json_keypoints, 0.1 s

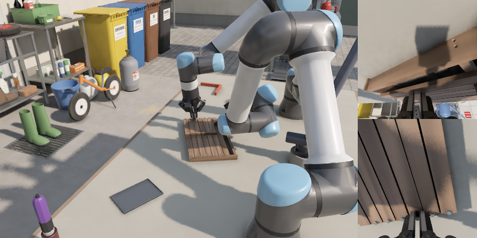R 490 -139 813, -8 -17 -98, 98 17 -11, 5. L 360 -110 811, 71 -20 -68, 26 97 -1, 8. Camera 72 1046 1454, 34 -82 -47, -93 -38 -2
{"right": {"points": [499.8, -118.4, 931.0, 477.6, -141.6, 814.7, 502.1, -137.2, 811.8]}, "left": {"points": [274.8, -86.1, 891.9, 363.5, -96.1, 810.5, 356.1, -123.3, 810.6]}}

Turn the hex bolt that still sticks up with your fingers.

{"right": {"points": [499.7, -118.6, 929.1, 480.0, -141.2, 812.5, 499.6, -137.7, 810.2]}, "left": {"points": [276.4, -85.7, 878.9, 362.8, -94.8, 795.0, 355.3, -122.2, 795.0]}}
